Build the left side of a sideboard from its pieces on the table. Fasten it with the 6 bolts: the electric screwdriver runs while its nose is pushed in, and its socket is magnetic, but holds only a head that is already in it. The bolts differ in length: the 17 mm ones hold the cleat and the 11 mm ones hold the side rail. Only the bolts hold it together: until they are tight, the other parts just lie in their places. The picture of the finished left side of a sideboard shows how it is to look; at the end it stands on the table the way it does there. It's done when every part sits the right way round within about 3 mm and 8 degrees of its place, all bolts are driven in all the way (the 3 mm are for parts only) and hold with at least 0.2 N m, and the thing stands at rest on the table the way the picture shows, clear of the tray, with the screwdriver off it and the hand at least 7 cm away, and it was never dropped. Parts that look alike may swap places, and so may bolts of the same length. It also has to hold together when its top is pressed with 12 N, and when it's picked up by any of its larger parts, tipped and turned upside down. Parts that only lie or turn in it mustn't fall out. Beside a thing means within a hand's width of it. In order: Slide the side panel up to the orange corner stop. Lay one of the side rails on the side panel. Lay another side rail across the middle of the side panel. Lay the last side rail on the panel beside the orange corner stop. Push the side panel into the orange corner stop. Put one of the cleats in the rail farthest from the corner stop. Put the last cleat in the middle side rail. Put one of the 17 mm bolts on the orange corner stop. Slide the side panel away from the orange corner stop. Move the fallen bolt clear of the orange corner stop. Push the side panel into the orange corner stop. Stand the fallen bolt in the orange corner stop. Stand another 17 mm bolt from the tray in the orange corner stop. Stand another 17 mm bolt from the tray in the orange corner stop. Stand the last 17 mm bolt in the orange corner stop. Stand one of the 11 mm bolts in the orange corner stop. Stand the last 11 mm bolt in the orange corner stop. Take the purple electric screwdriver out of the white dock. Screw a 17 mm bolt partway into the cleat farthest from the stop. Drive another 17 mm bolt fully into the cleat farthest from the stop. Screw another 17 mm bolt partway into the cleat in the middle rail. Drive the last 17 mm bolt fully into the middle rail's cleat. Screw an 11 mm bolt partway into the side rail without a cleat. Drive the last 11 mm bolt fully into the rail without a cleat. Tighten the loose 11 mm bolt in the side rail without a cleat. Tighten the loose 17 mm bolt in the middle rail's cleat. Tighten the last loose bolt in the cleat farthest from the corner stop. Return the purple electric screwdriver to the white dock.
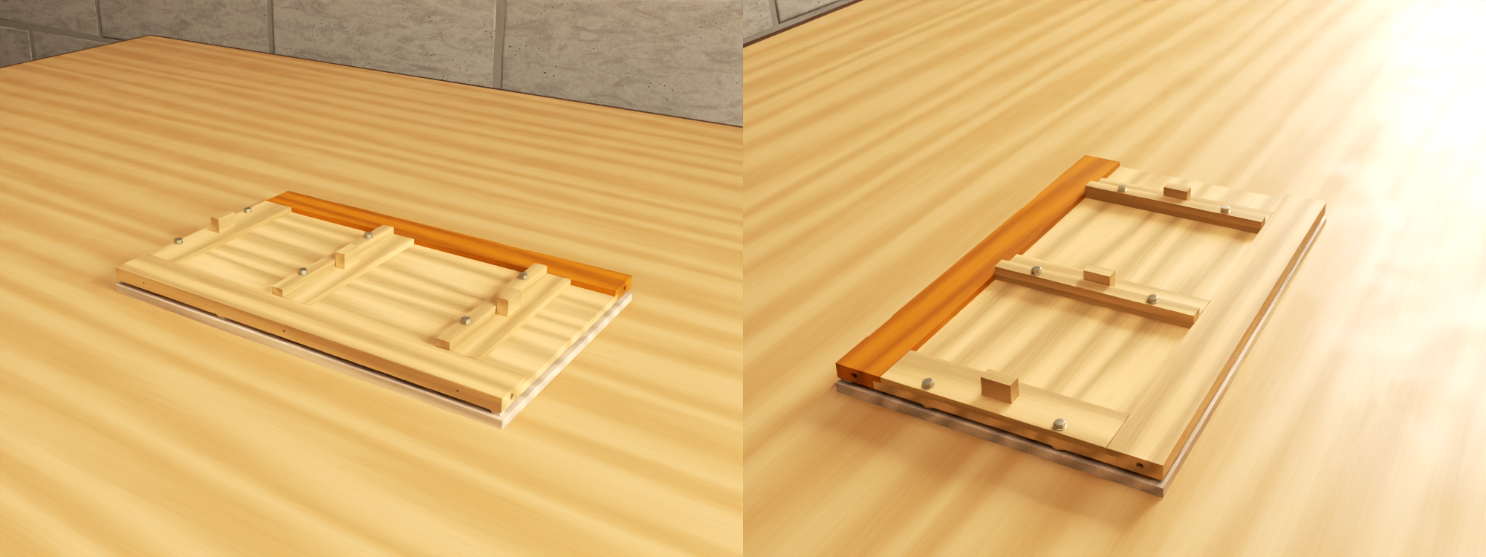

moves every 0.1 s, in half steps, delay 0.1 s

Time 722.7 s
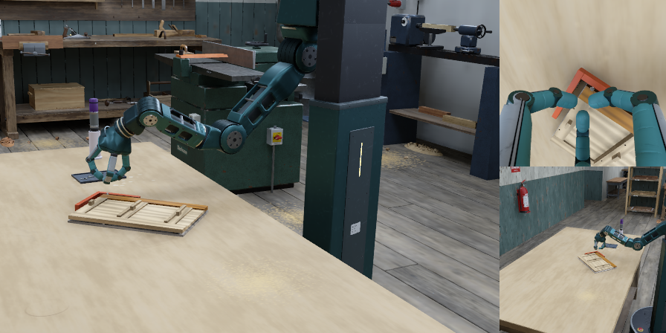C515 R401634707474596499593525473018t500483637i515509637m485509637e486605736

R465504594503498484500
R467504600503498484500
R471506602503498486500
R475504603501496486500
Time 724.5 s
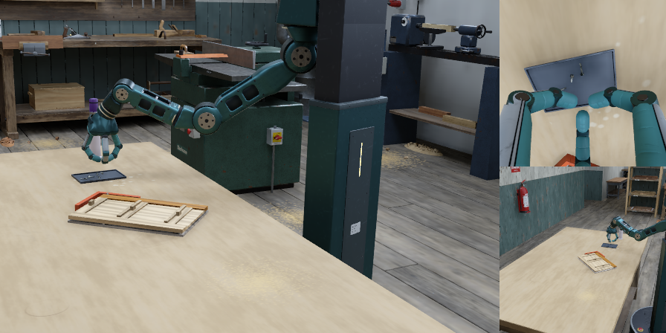C515 R389636766499600500598501480018t500483637i515509637m485509637e469598766

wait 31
R498508506
R495518514500502500500
R491532524500504498500
R488540533
R489540529500504500500
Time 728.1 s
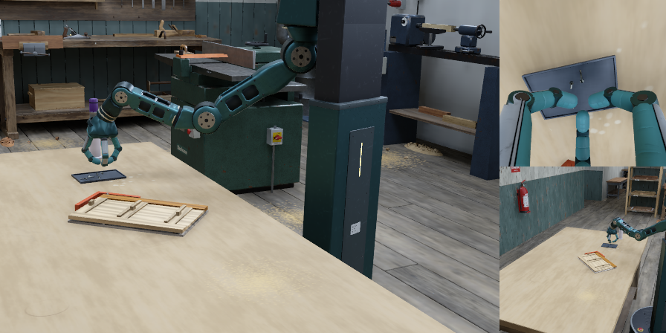C515 R388639769500600500598500479018t500483637i515509637m485509637e469597768

R493534516
R498526506
R500518502
hold
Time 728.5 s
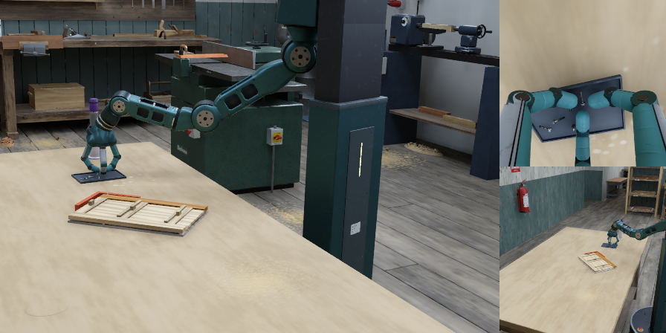C515 R386647773500600500597500477018t500483637i515509637m485509637e469597770

hold
R500502500t500502500i498499500m502499500
Rt500501499i499499499m501499499
Rt500503498i496498498m504498498
R500502500t500504498i495497497m505497497
hold
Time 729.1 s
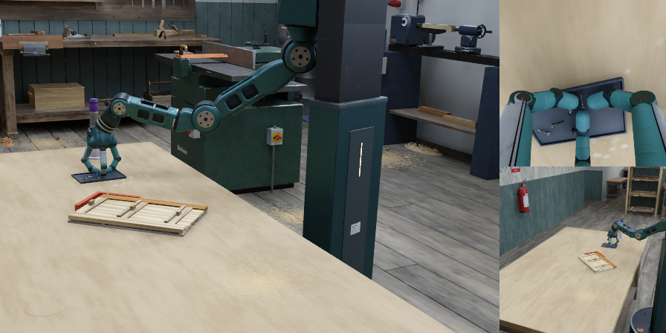C515 R386648773500600500597500477014t500485636i514508636m487508636e469597770

Rt500503499i497498498m503498498
Ri498499499m502499499
Rt500502500i498499500m502499500
R500500500m502499500
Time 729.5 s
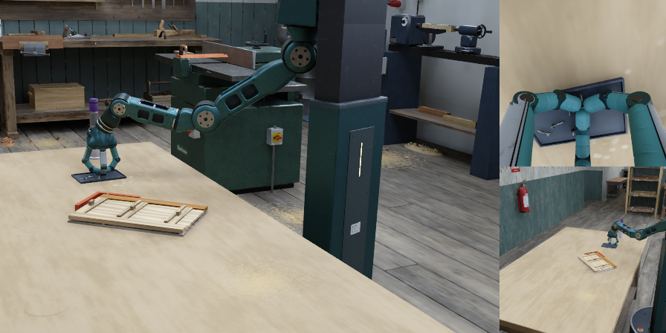C515 R386648773500600500597500477005t500489634i509505633m491505633e469597770

Rt500502500i498499500
Rt500502500m502499500
Ri498499499
Rt500502499i497498499m502499499
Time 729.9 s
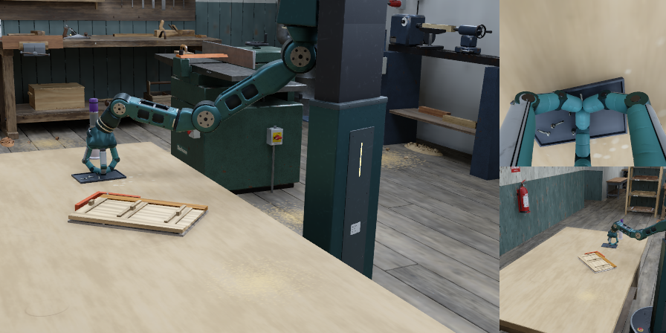C515 R386648773500600500597500477002t500490635i508505634m492504634e469597770

Rt500502499
Rm503499498
hold
Ri497498498
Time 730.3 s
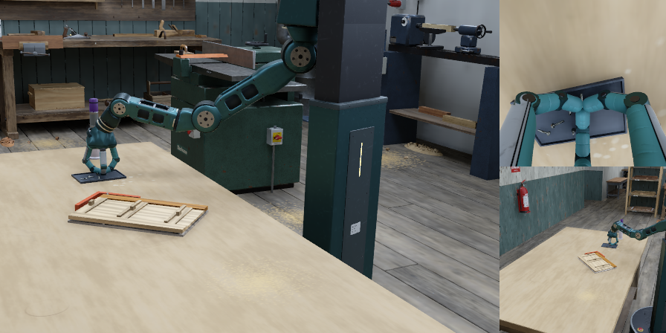C515 R386648773500600500597500477002t500491635i508505635m492504634e469597770

Rm503499499
hold
hold
hold
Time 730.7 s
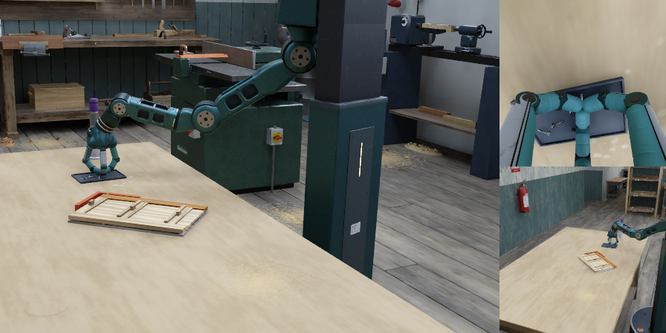C515 R386648773500600500597500477001t500490635i508505635m493504634e469597770

hold
hold
hold
hold
Ri496498497
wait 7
Rt500502500
hold
hold
hold
hold
Rm503499499
Rm503499499
Rm503499499
R500500500m503499499
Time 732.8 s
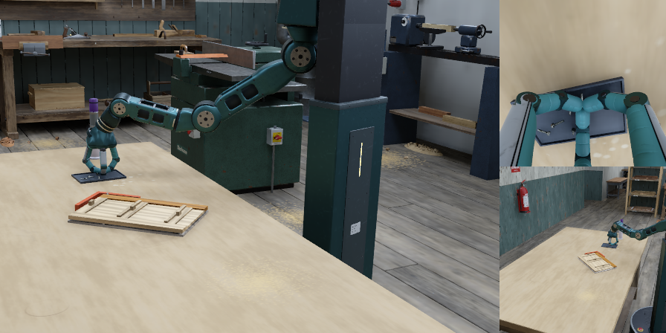C515 R386648773500600500597500477001t500491635i508505635m493504634e469597770

R500498500m503499499
R500494500t500502499m503499499
R500486500m503500498
R500474498498502500500m502500498
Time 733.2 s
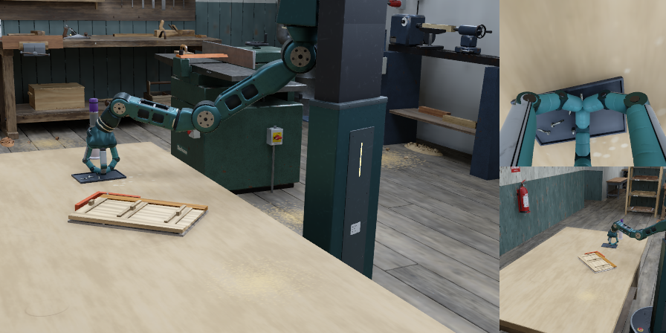C515 R386648773500600500597500477001t500490636i508505635m493504635e469597770

R500466492494506500500m502499498
R499460482488510503500
R497462470482516503500m502499499
R494472462478520503500
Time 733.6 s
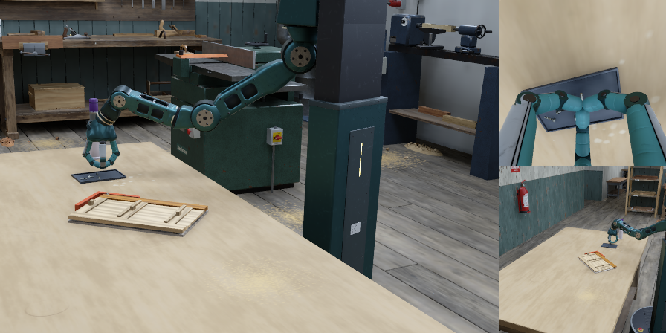C515 R386641771499600496596500474001t500490636i508505635m493504634e468596770

R492484456474524501500i495498496
R492494454472526501500t500502498
R492496454472526503500
R492498456472526503500
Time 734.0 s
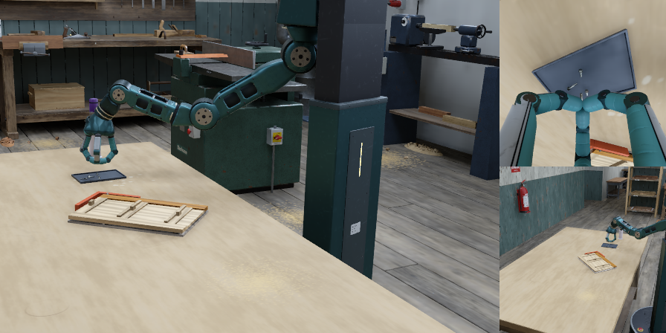C515 R384637762495598478591495458001t500490636i508505635m493504634e467595769

R490498458472526501500
R488498461472526501500m501499500
R488498461472526501500i495498496
R488498461472528501500i495498496
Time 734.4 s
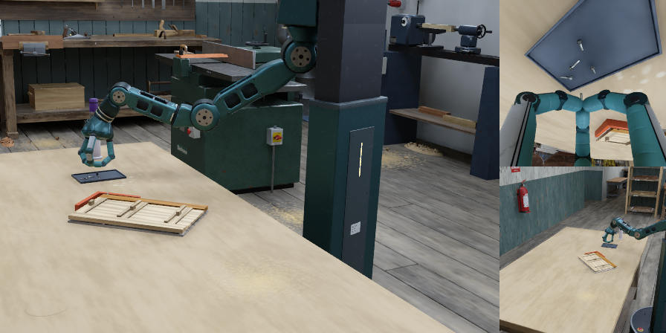C515 R382636752488591461582487444001t500490635i508505635m493504634e468596768

R486496461472528501500
R486496463474526499500
R486498467474526499500m501500500
R484496469472526499500
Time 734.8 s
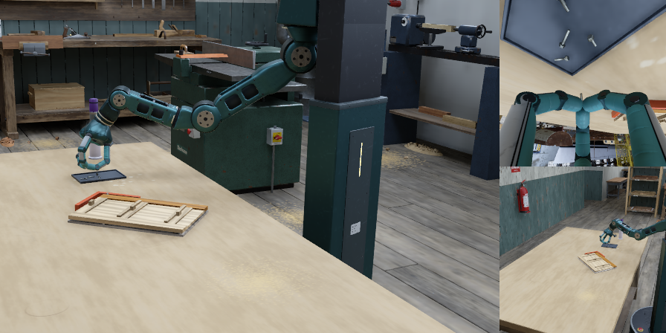C515 R379636743478582447569474433001t500490635i508505635m493504635e468596766

R485496471472526499500
R485490473474528499500i495498495
R485486475474528497500i495498495
R485482475472526497500t500503498i495498495
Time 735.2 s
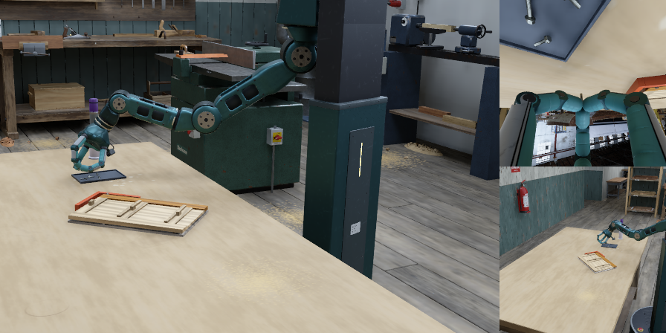C515 R375634737467570437555460427001t500490635i508505635m493504635e469597765

R483480477472526497500t500502499i495498496m502499498
R483480479474526497500i495498496
R483478481474528497500i495498496m502499499
R485480485474528497500
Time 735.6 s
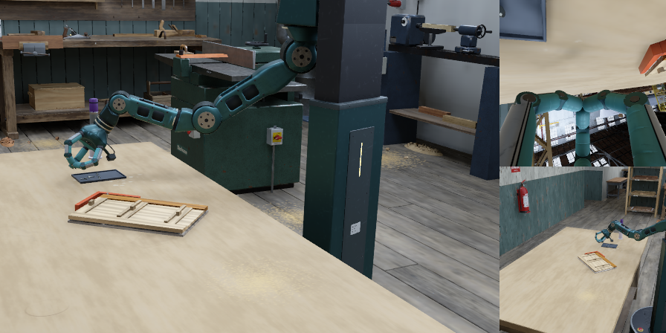C515 R371630732456558432540444427001t500490635i508505635m493504634e469597764

R485482487474528495500
R483486489474526495500
R483486489474526495500
R486490491474526495500
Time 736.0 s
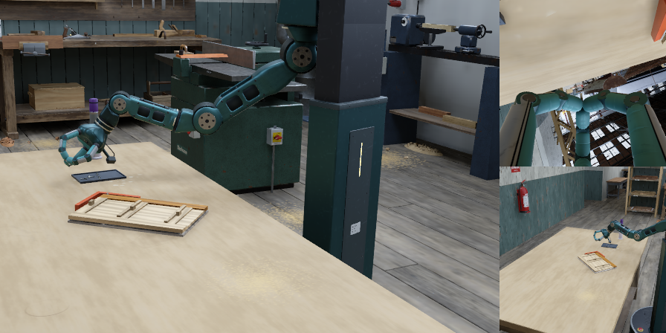C515 R368625729443546432524430433001t500490635i508505635m493504634e469597763

R488492493474528493500
R486494495474528493500
R486494497474528493500t500503498m501499500
R488496499474526493500
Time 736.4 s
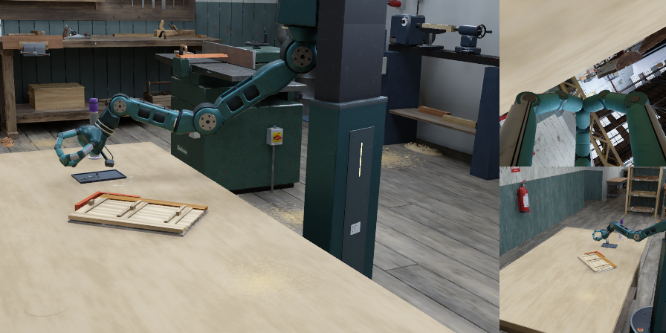C515 R364623727432536436508417445001t500490636i508505635m493504634e470598762

R488498499476526493500i495498495
R488502501476528493500i495498496m502499498
R490502500474528493500i495498496
R492504502476526491500m502499499
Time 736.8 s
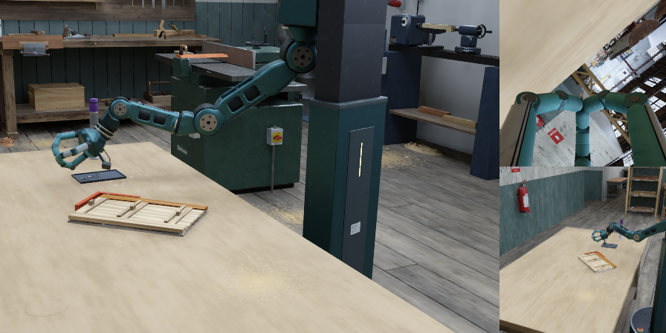C515 R361623727422529445494408461001t500490636i508505635m493504634e470598761

R492502504476526491500i495498496
R492500504476528491500i495498496
R494500506475528489500i495498496m501499500
R494498506475528489500i495498496
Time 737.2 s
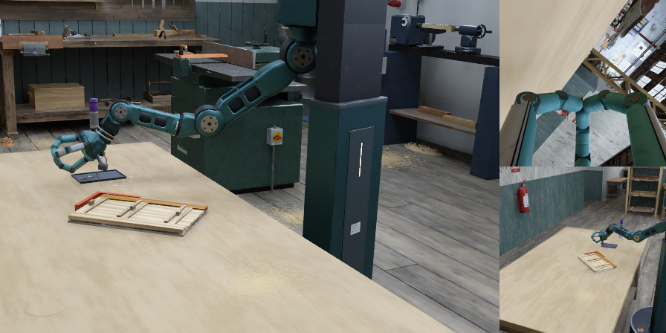C515 R359623728413525457482404481001t500490635i508505635m493504634e471599760

R494498508475526489500i495498496
R496500508475526489500i495498496
R500500508475528489500
R502500506475528489500
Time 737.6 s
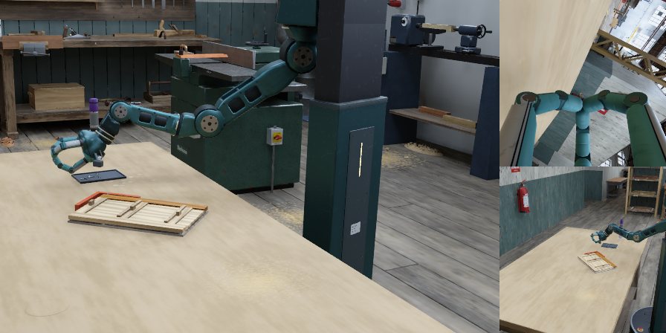C515 R358623730408526470472404503001t500490635i508505635m493504634e471599759

R502502506477528489500
R502504508477526487500
R504504508477526487500
R506506508477528487500
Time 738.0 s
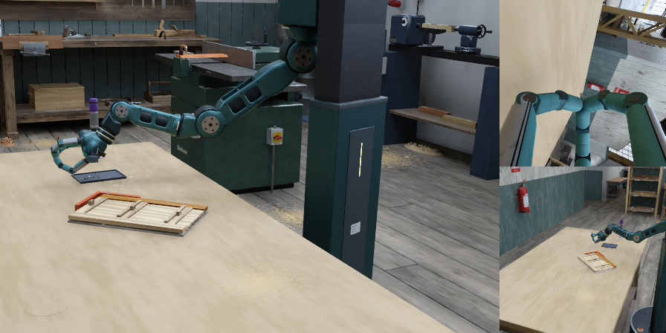C515 R358624732406530484467409525001t500490635i508505635m493504634e471599758

R508508506477528487500
R508508506477526487500
R510508504477526485500
R512508503477528485500m501500501
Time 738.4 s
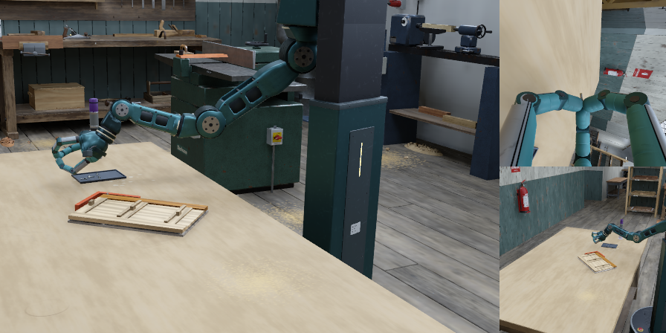C515 R360626734407537497466418546001t500490635i508505635m493504634e471599757

R514510503477528485500
R518512501477526485500i496498496m502499498
R518510501477526485500
R518510499479528483500i495498496m501499499
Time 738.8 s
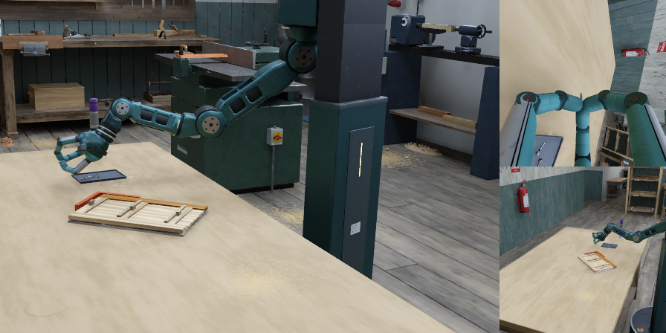C515 R363628735413548508469431566001t500490636i508505635m493504635e472599756

R520510499479528483500i495498496m501499500
R522508497479526483500i495498496
R524506495479526483500i495498496
R526502493479526483500i495498496
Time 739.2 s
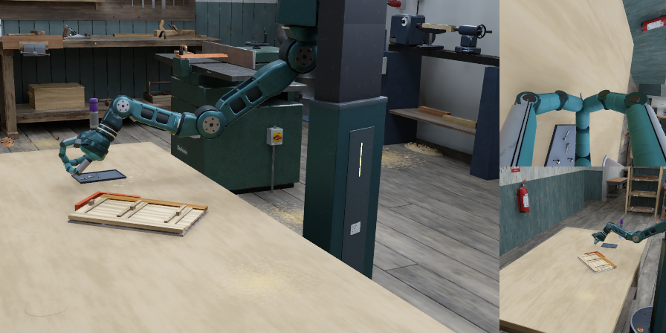C515 R368631735422560516476446581001t500490635i508505634m493504634e472599755

R528504493481526483500i495498496
R528504491481528481500i495498496
R527502489479528481500i495498496
R529500489479526481500i495498496
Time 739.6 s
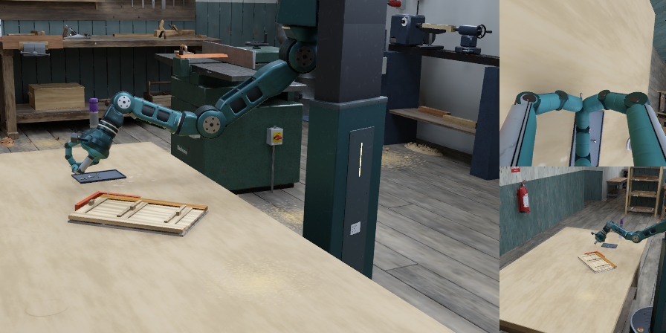C515 R374632733434572521487461591001t500491635i508505634m493504634e472598753

R531502488481526481500i495498496
R533500486481526481500t500503497i495498496
R533500482481526479500i495498496m501500501
R533500482483526479500t500503498i495498497m501499500
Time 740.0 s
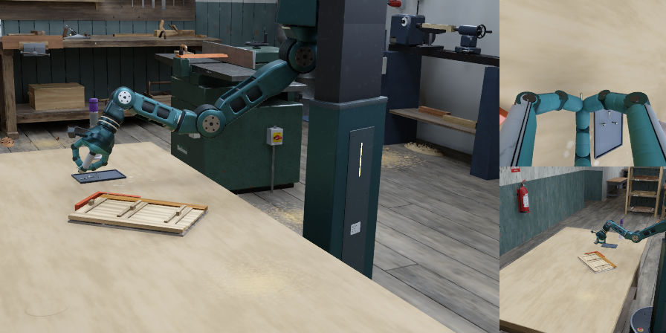C515 R381632731449584521501476597001t500491635i508505634m493504634e471597752

R533500480483526479500i496498497
R535500478481528479500i495498496
R537500476481528479500i495498496
R537500476483526479500i495498496
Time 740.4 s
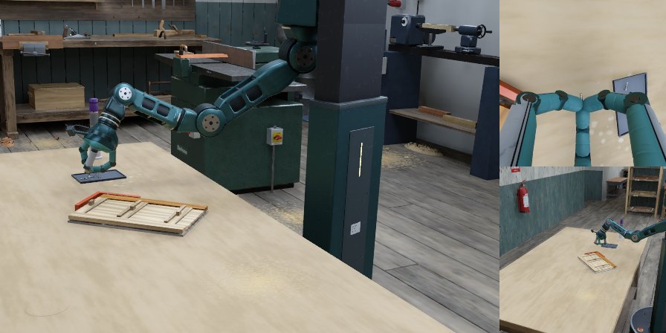C515 R388633726467593517517488598001t500491635i508505635m493504634e471596751

R537500476485526477500i495498496
R535498474483526477500i495498496
R529498477485522481500i495498496
R517500485i495498496
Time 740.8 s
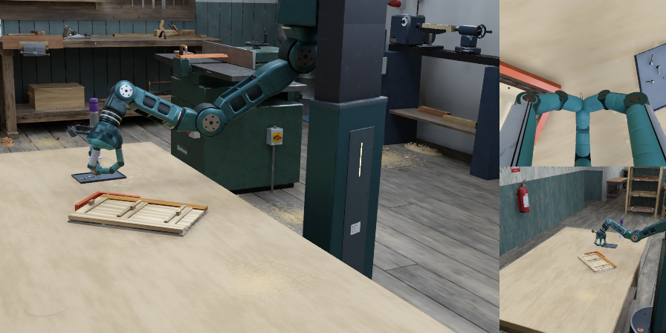C515 R397633721485598510535495594001t500491635i508505635m493504634e471596750

Ri495498496
R500500500500500500500i495498496
Ri495498496
Rt500503497i495498496
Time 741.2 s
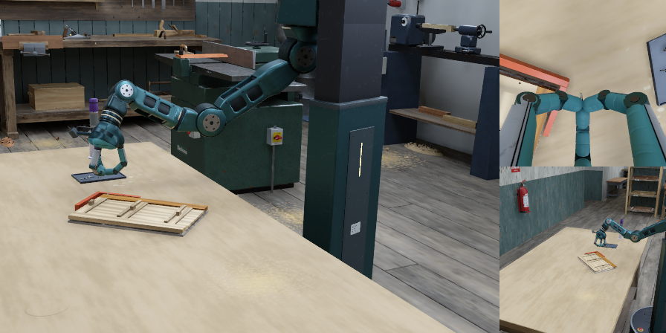C515 R399633719490599508539497592001t500491635i508505635m493504634e471596749

Ri495498496
R506500498498504496500i495498496m501500500
R519500485491512488500i495498496
R531498474487522481500i495498496
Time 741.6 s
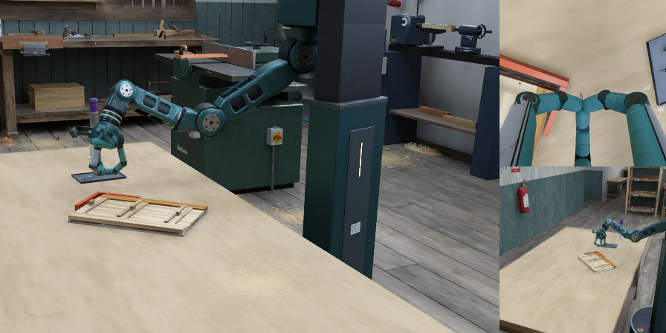C515 R399633719491599507540497592001t500491635i508505635m493504634e471596749

R536498468485526477500i495498496
R536496468485526477500i495498496m501500501
R534496468485526477500i495498496
R532496468485524477500i495498496
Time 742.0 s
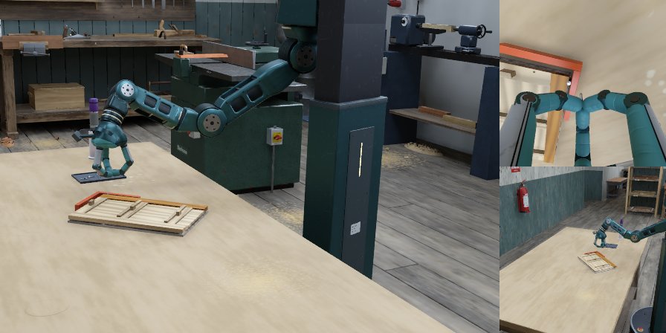C515 R407632712507600497555499584001t500491635i508505635m493504634e472596748

R529496471487522477500i495498496
R525498475489518481500i495498496
R517496483493512486500i495498496
R509498490496508492500i495498496
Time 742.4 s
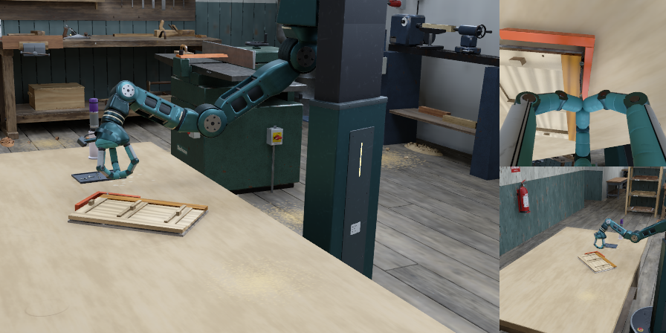C515 R413632706521597486567496574001t500490635i508505635m493504635e472596748

R504498496i495498496
Ri495498496
Ri495498496
Ri495498496
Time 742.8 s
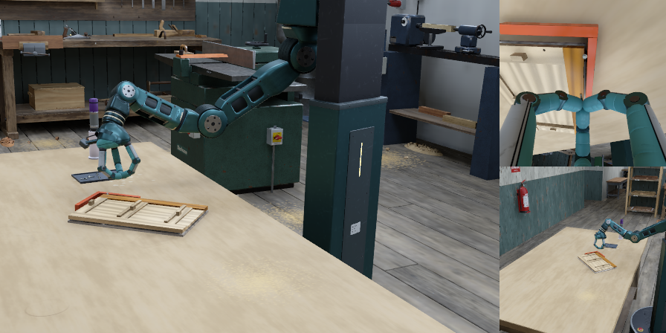C515 R415631705524596483570495572001t500490635i508505635m493504635e472596748

Ri495498496
Ri495498496
Ri495498496m500500501
Ri495498496
Ri495498496
Ri495498496
Ri495498496
Ri495498496
Ri495498496
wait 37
R498502500
R490512502
R482524505
R474538507
R472544507
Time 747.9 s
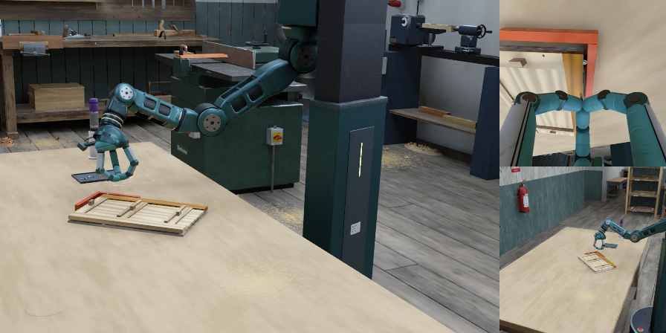C515 R413634705524596483569495572001t500491635i508505635m493504635e471595748

R480538505
R490528502
R498518502
R500510502
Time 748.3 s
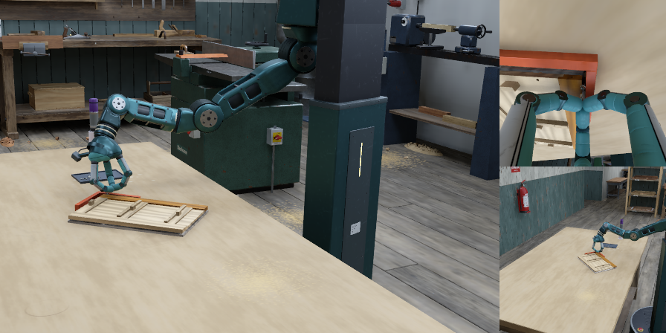C515 R408642706524596483569495572001t500491635i508505635m493504635e469593748

R500504500500500502500
Ri495498495
Ri495498495m501500500
Ri495498496
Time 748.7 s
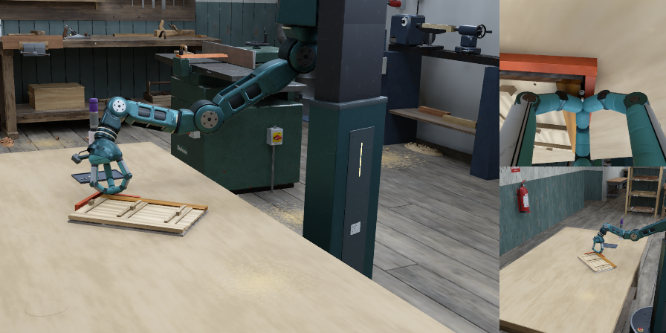C515 R408643706523596483569496572001t500491634i508504635m492505636e470593749

Rt500502499i495498496m502500499
Ri495498496m502500499
Ri495498496m502500499
Ri496499497m502500499
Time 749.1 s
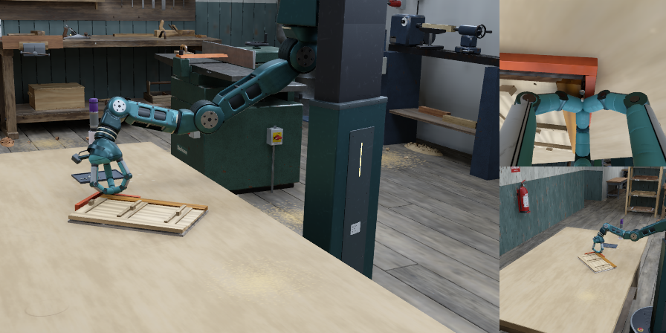C515 R408643706523596483569496572001t500491634i508504634m492505636e470593749

Rt500501500i499499499m501500500
Rt500499500i501500500m499500500
Rt500498500i501501500m499501500
Rt500497500i502501500m498501500
Rt500497500i503502500m496502500
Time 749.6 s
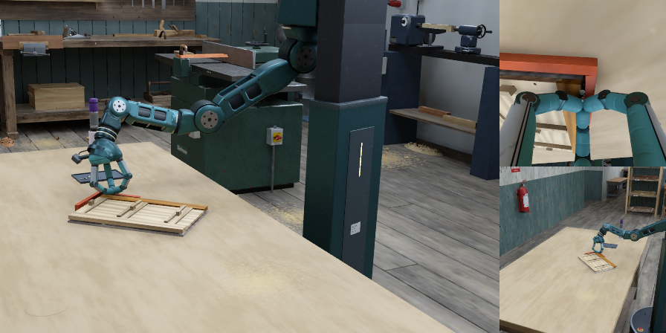C515 R408643706523596483569496572003t500490634i508505635m492505636e470593749

Rt500497501i503502501
Rt500497502
Ri502501502
R500498500
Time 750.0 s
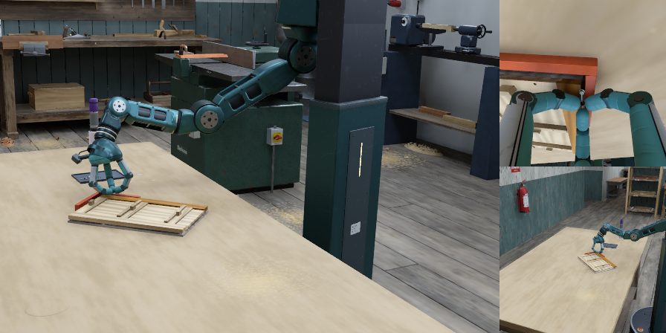C515 R408643706523596483569496572010t500487635i511506635m488507636e470593749

R500496500
R504488500i502501501
R508478500t500498500i502501500m498501500
R518464497i502501500
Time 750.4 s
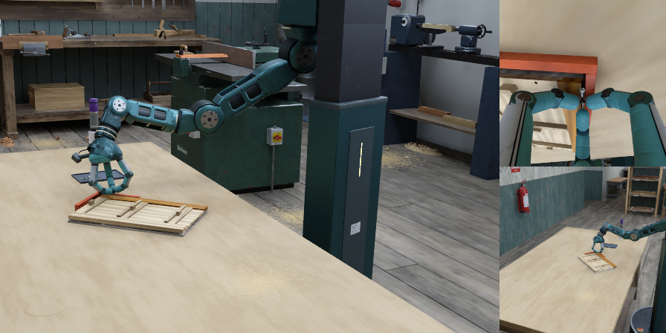C515 R409642706523596483570496572012t500486636i512507636m488507636e470594748

R524454493t500498500i502501500m498501501
R524456493m498501501
R520468495t500499500
R510482498
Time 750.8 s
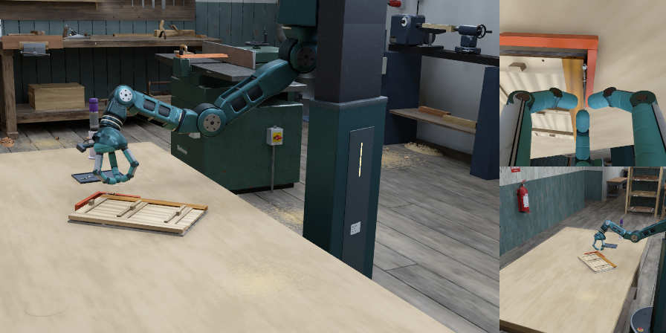C515 R413634705523596483570496572016t500483636i515508636m486508636e472596748

hold
hold
hold
hold
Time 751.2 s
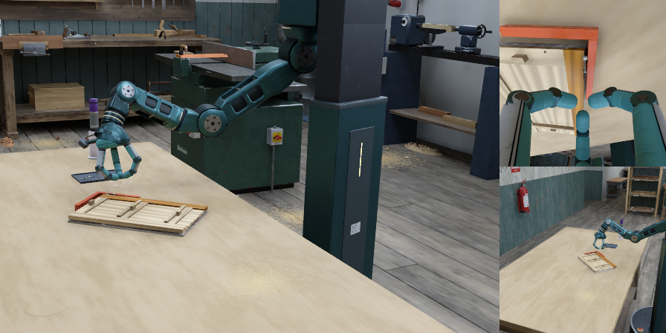C515 R414631705523596483569496572018t500483636i515509637m485509637e472596748

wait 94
R500502502
R496510506504500502500
R493520510510500507500
R487532515515502511500
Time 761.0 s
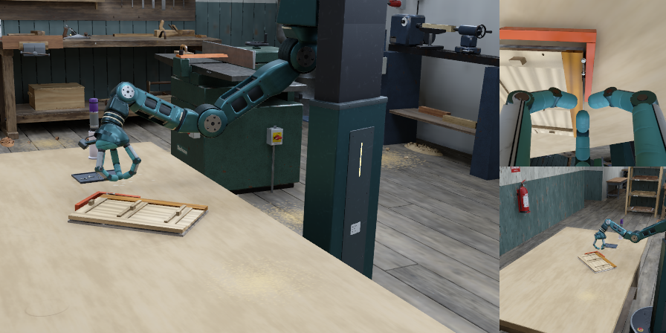C515 R413633706522596485570495572018t500483636i515509637m485509637e472596748

R481542521519502513500
R485540519515502511500
R493532510508500508500
R496520504504500504500
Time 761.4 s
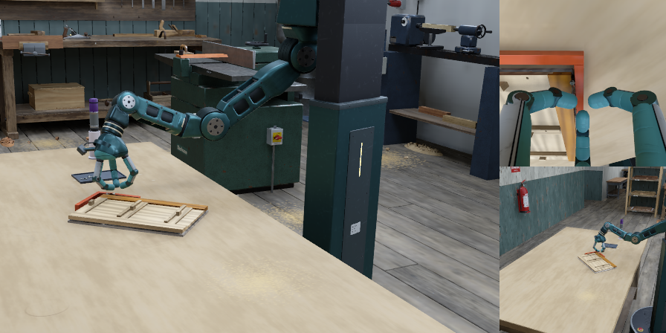C515 R410641709514599495571493570018t500483636i515509637m485509637e474598747

R498512500
R500508500
R502508500
hold
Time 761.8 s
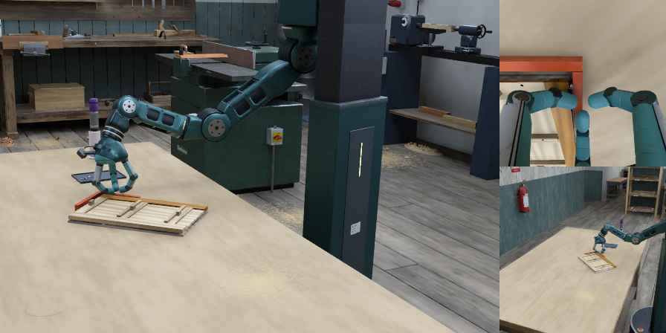C515 R410643710513599496571493570017t500483635i515509637m485509637e475599747

hold
R500502500t500499502
R502496500t500498502
R504484496498500498500t500498503
R508474492494500494500t500498502
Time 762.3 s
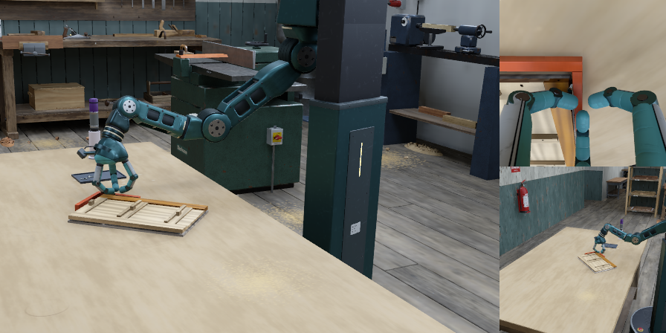C515 R410643710513599496571493570017t500483636i515509637m485509637e475599747

R515462485488498491500t500500499
R521454481483498487500t500501499
R519458481483500487500
R513468485488500491500
